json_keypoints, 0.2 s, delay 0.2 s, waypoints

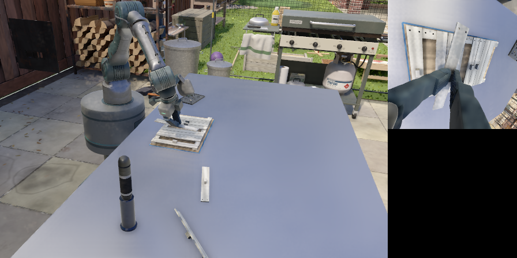R 469 -328 83, 8 45 -89, 16 87 46, 6. Base. Camera 823 -1482 668, -21 87 -45, 97 25 4
{"arm": {"points": [459.6, -382.4, 189.8, 467.0, -339.1, 77.3, 471.1, -316.7, 89.2]}, "base": [0.0, 0.0, 0.000]}

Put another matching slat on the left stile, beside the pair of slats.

{"arm": {"points": [472.3, -334.2, 182.0, 476.2, -287.9, 70.7, 478.0, -267.4, 81.8]}, "base": [0.0, -1.0, 0.000]}
